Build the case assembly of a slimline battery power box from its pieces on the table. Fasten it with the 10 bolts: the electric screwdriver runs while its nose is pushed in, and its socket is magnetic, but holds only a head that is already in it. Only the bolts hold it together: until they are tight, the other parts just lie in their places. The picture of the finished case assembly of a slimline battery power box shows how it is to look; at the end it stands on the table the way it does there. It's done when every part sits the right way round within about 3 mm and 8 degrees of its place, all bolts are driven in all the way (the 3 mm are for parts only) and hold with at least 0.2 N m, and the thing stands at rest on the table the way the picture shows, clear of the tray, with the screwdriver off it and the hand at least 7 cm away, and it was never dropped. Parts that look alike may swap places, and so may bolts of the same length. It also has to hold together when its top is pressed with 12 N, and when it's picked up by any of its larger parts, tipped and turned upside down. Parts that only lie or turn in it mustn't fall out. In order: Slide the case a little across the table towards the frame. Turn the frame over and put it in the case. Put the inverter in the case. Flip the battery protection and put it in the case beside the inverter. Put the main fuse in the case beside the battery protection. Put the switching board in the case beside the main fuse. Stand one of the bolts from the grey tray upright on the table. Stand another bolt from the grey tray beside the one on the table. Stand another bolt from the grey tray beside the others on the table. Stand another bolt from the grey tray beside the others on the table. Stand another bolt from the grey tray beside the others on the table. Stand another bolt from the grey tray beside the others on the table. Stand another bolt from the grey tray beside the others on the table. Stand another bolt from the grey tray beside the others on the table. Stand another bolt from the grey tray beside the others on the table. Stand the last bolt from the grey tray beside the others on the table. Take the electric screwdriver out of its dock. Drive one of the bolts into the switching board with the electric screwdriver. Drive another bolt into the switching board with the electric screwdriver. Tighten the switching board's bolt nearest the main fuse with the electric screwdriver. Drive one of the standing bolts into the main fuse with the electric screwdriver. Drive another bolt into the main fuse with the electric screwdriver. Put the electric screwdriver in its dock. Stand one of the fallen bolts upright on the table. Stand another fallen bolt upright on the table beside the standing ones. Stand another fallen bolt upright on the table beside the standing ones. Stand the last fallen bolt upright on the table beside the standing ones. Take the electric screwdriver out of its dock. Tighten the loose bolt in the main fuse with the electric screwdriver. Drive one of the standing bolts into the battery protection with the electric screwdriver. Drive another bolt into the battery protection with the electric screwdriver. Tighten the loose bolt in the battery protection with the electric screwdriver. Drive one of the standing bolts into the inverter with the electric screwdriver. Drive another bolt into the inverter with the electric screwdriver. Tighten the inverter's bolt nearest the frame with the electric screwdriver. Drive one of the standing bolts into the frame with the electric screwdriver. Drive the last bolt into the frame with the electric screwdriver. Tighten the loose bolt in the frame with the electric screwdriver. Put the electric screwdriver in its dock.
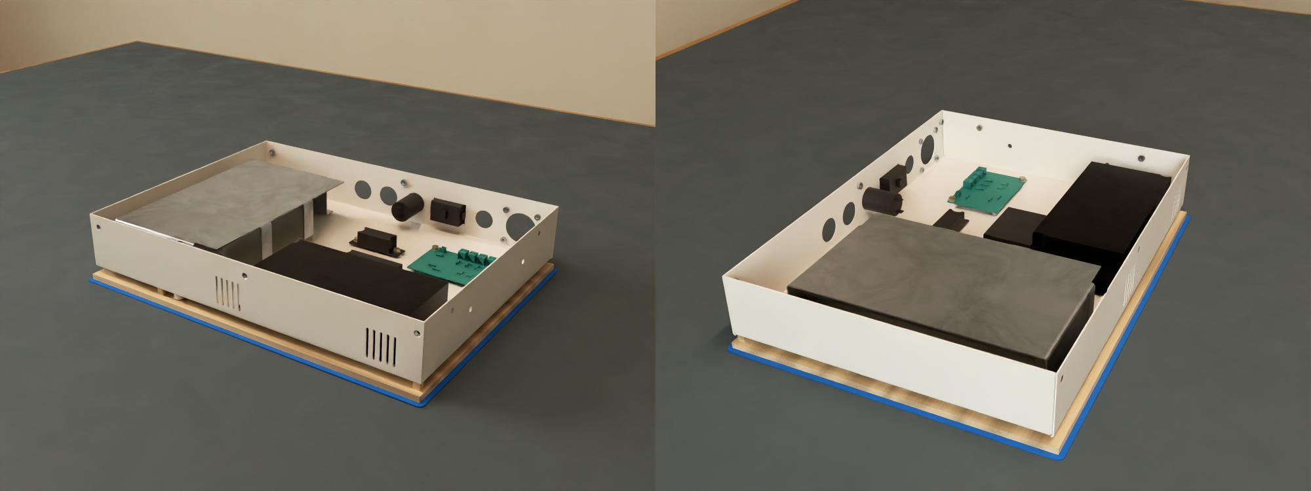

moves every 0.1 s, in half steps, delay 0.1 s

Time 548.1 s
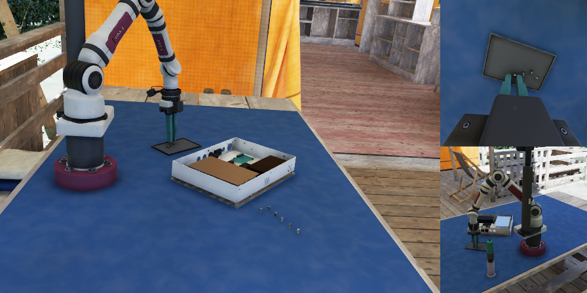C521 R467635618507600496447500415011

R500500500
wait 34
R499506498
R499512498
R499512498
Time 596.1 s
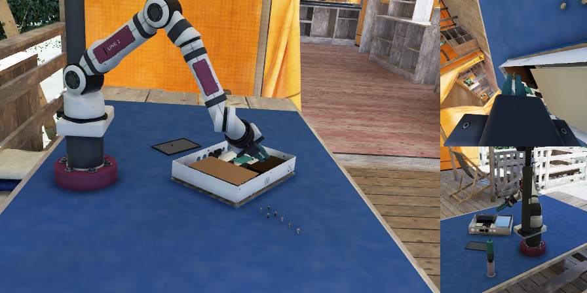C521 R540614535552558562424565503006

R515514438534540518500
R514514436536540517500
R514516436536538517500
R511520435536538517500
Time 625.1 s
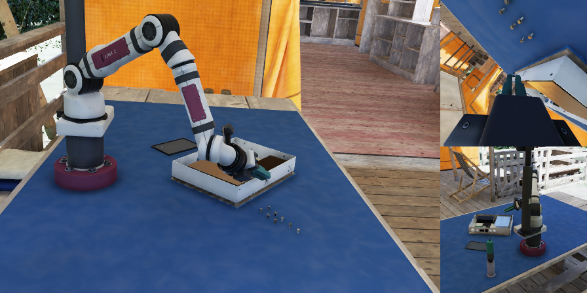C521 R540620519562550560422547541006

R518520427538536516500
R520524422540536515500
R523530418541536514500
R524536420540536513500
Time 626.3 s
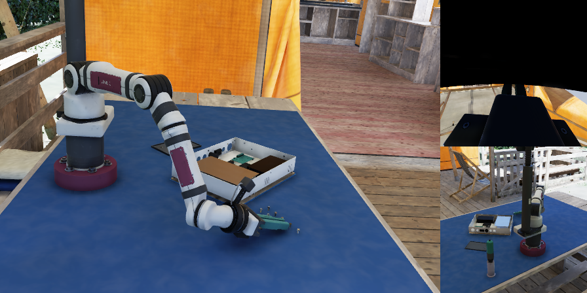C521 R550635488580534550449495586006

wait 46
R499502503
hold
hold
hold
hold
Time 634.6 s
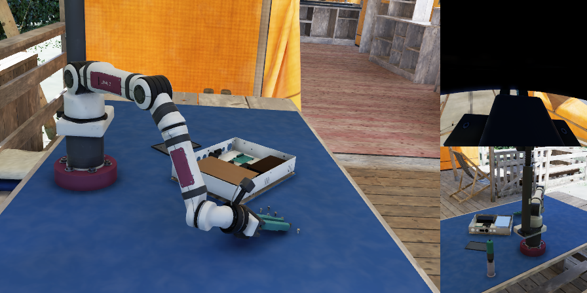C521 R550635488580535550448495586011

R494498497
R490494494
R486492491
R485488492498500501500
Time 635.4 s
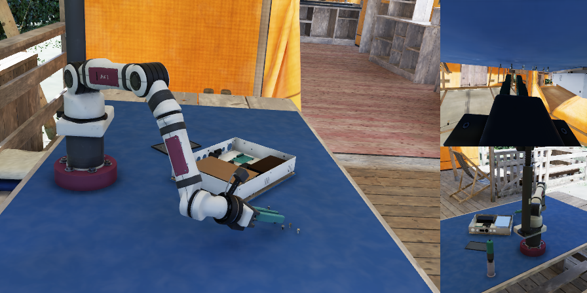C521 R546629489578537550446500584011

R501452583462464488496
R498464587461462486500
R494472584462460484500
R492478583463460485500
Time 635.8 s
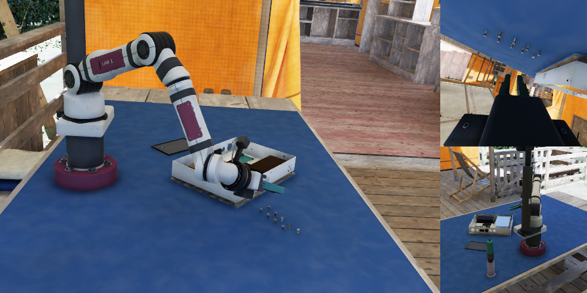C521 R545619505569545556429527565010

R489484582465460485500
R486486582467458484500
R485488580467458484500
R483488579467458484500
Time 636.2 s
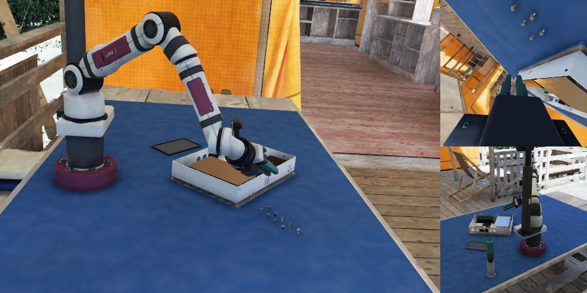C521 R543615523558554561420550532010

R479490576468456483500
R478492575470456482500
R476494571472456481500
R475496569472454481500
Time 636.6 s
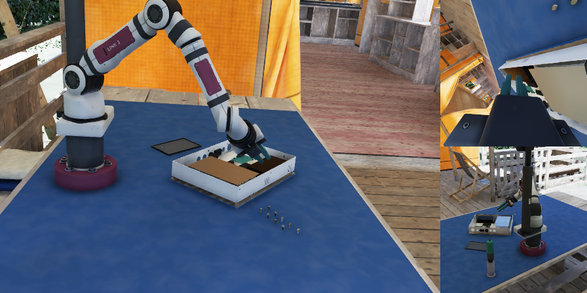C521 R538613539546562563423564493010

R472496567472454481500
R470494563475454482500
R466496561476454481500
R465496559476454481500
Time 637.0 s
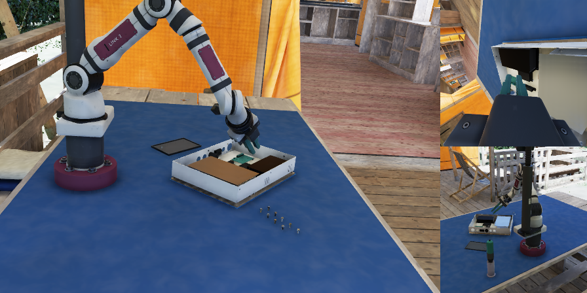C521 R532612554533570563446569452010

R466498556477454483500
R465500554479454482500
R462500553479452482500
R462500552480452483500
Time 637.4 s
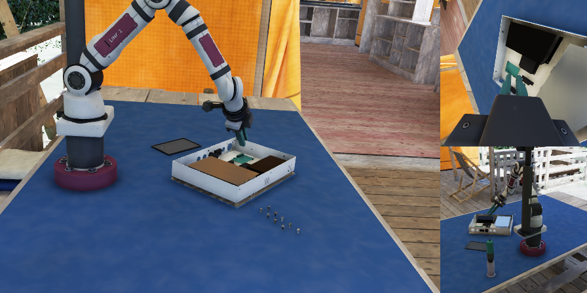C521 R525612565524576560473565429010

R461500550482452482500
R460500548484452482500
R461502545485450483500
R460502544485450483500
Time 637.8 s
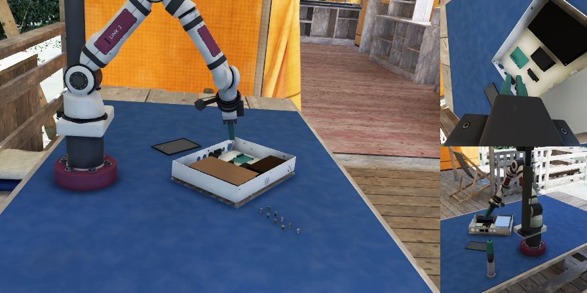C521 R517612576514582555511554417010

R458502540485450483500
R454502537485450485500
R453504536485450485500
R455504535487450484500
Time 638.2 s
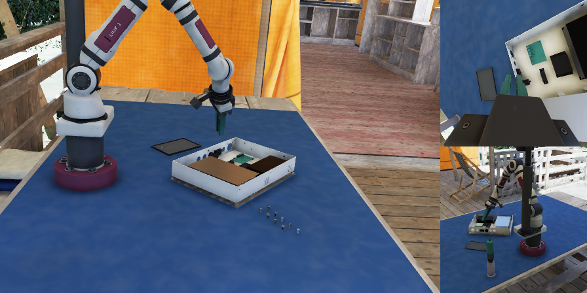C521 R508613584505587548548540422010

R454506533488450486500
R454508533488450486500
R453506531488448486500
R453506527489448488500
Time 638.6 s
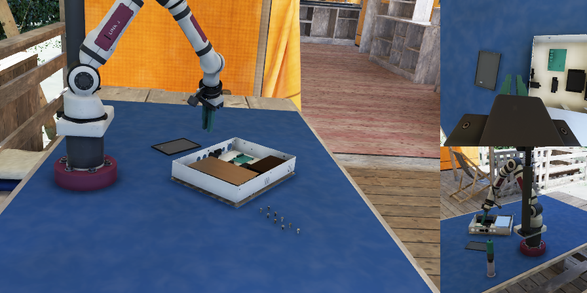C521 R498614592499592540579525444010

R452508525489448488500
R452510525490448489500
R454512524490448489500
R453514522490448489500
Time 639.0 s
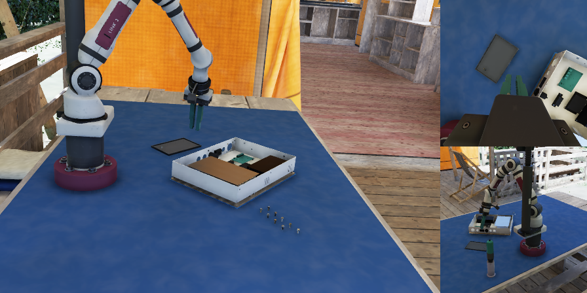C521 R488616598494595530597513478010

R451514519493448490500
R451516514493448490500
R453518513491448491500
R453524513491448491500
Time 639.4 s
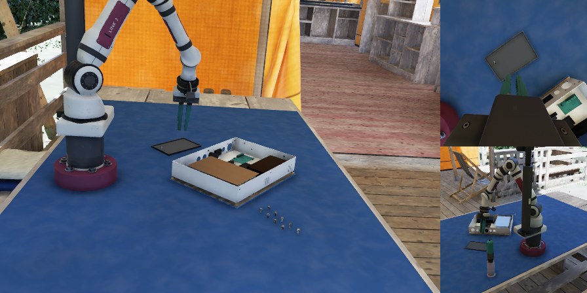C521 R477619602492598520598504517010

R454532511492448493500
R455542508492448493500
R458550506493456495500
R468552503494464497500
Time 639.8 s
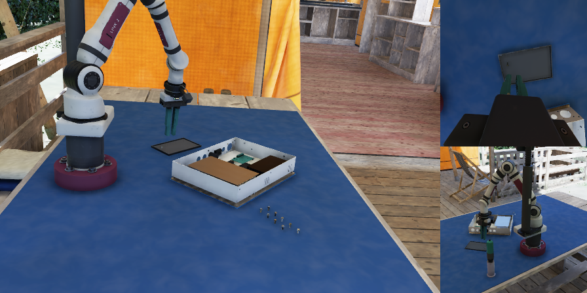C521 R467626605493599510584501554010

R483542502497480499500
R494528501500492500500
hold
R500502500
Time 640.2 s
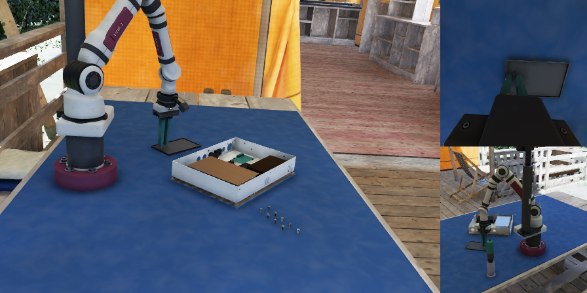C521 R463635605493600505573502568010

hold
hold
R500500500
hold
hold
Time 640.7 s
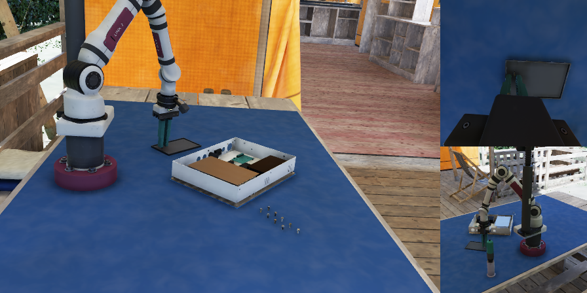C521 R463636605493600505573501568010

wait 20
R500506500500504500500
R499514503500506500500
R499516503500504500500
R500512500
R500508500500500500497
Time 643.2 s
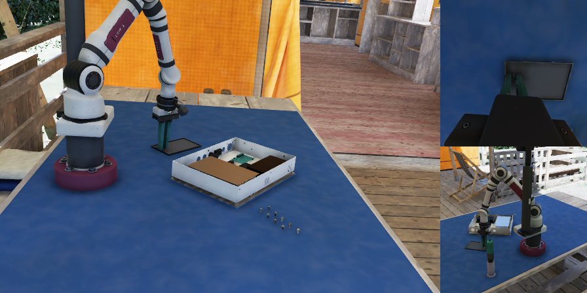C521 R463638606493600506575502566010

hold
hold
R499508498500500500497
hold
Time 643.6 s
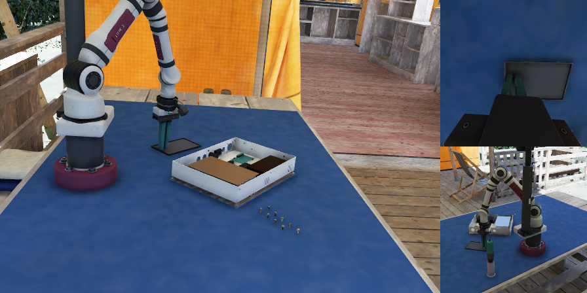C521 R463638606493600506575501566006

hold
R497508499498500501505
hold
hold
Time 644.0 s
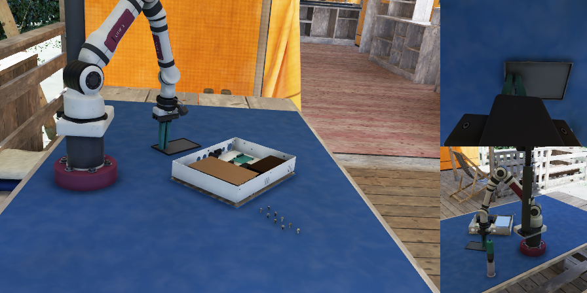C521 R463638606494600505575501566006

hold
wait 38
R499506498
R499500498
R499490498501502502500
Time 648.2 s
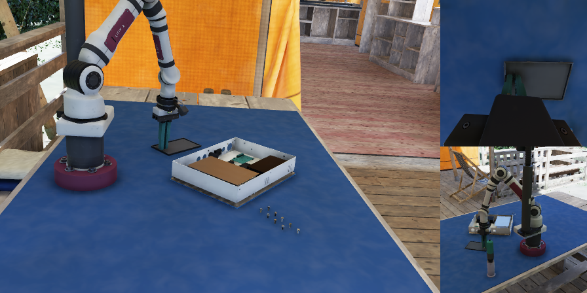C521 R463638606493600506575501566006

R501472493503508501500
R502458483504518503500
R513456477505532504500
R526460475505546506500
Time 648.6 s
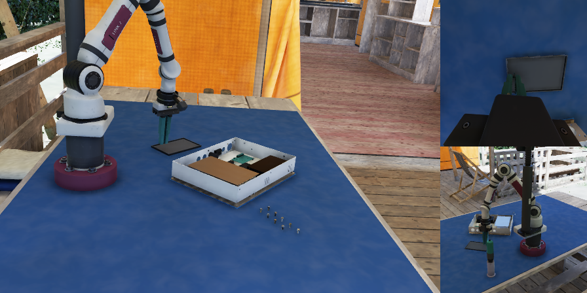C521 R464630603493599510584501555006

R534468478508552507500
R535476481509552509500
R540480481509554509500
R542482480509554509500
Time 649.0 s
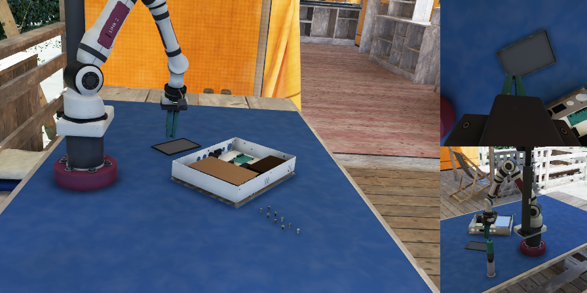C521 R472624598492598520598504517006

R543486480509552509500
R543488478510552511500
R544488477510552511500
R544488477508552511500
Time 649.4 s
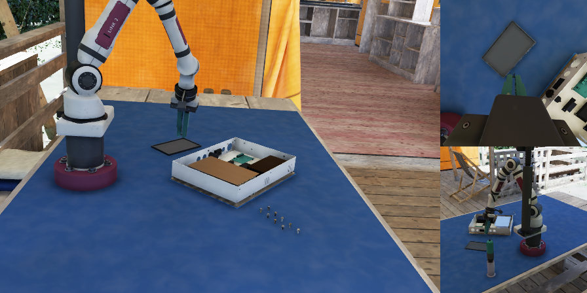C521 R480621593494595530598512483006

R544490477509552513500
R544492477511552512500
R545494474511550512500
R544494472511550512500
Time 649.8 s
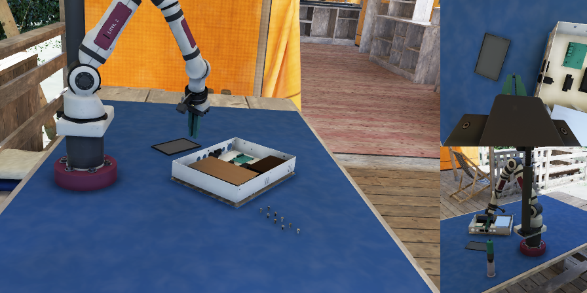C521 R489619588498592539582524448006

R543494471512552514500
R545494470514552513500
R544496468514550513500
R543496466515550515500
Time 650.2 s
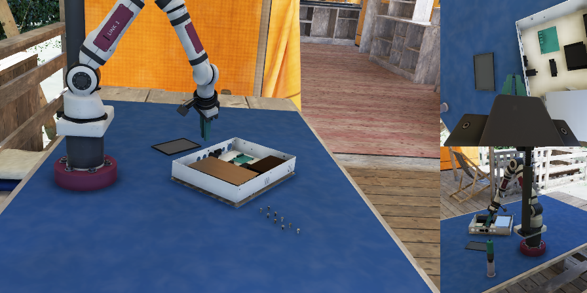C521 R499618582505588548553538424006

R544496463515550517500
R544496459515548517500
R541498458515548517500
R542500460517548516500
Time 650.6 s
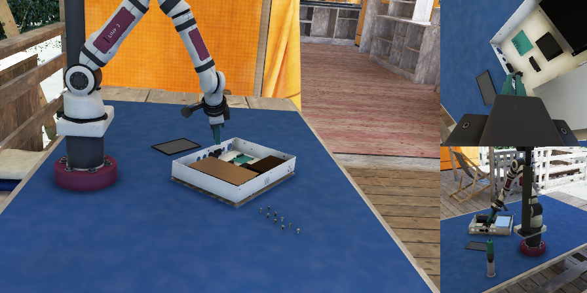C521 R508617573513583555516553417006

R543500457517548516500
R544498455518548518500
R542500451520548517500
R539500450522548516500
